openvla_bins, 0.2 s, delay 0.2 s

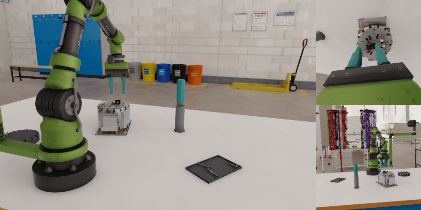R -172 -60 1034, 0 98 20, -99 2 -10, 40. Camera 383, 1 -97 -26

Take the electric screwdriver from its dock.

129 126 129 123 129 127 109
